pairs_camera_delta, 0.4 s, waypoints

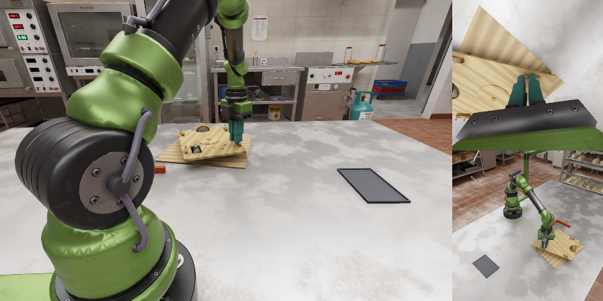R 32 -42 686, 2 90 43, 66 31 -69, 11. Camera 314, -1 -90 -43

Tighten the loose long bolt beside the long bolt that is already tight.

position x=-1 y=+0 z=+1 rotation rx=+0.0 ry=+0.2 rz=+0.1 grip=-3
